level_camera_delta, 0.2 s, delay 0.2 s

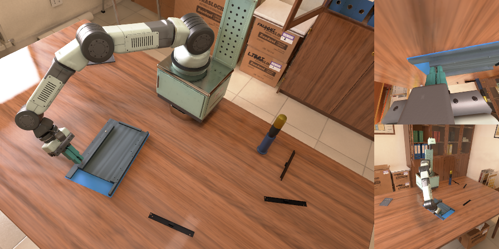R -299 898 509, 59 77 -23, 36 0 93, 6. Camera 1703, 10 78 62, 99 -12 0

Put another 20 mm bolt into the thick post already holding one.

R500502500500500500498
